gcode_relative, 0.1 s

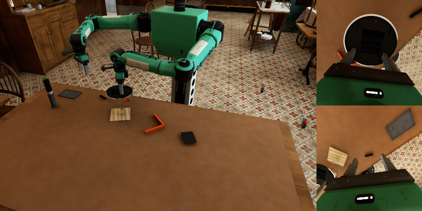R 531 -451 244, 1 0 -100, -30 -96 0, 72. L 532 -147 204, 0 0 -100, -83 -56 0, 83. Base. Camera 1378 573 864, -71 -39 -59, -48 88 0

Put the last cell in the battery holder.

T1 G91 G1 X-10.8 Y5.0 Z-13.9 A-0.5 B-1.8 C0.2 S72.2
T2 G91 G1 X-0.1 Y18.2 Z4.9 A0.0 B0.0 C-3.1 S89.8
